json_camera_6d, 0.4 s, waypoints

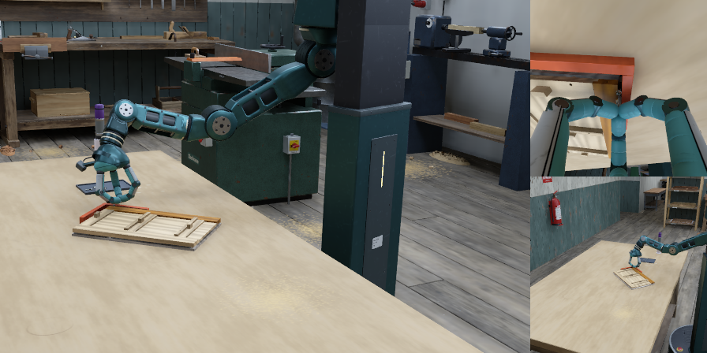R -381 71 1887, 22 97 8, 69 -21 69, 1, tips 0 -9 135, 8 5 135, -7 4 135. Base. Camera 593, 3 -97 -26
{"arm": {"position": [-0.381, 0.071, 1.887], "rotation": [-0.689, 0.092, 0.719, 0.691, -0.214, 0.690], "gripper": 0.001, "thumb": [0.000, -0.009, 0.135], "index": [0.008, 0.005, 0.135], "middle": [-0.007, 0.004, 0.135]}, "base": [0.000, 0.000, 0.000]}

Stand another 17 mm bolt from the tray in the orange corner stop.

{"arm": {"position": [-0.382, 0.079, 1.889], "rotation": [-0.692, 0.084, 0.717, 0.691, -0.207, 0.692], "gripper": 0.000, "thumb": [0.000, -0.006, 0.132], "index": [0.003, 0.003, 0.131], "middle": [-0.007, 0.004, 0.136]}, "base": [0.000, 0.000, 0.000]}
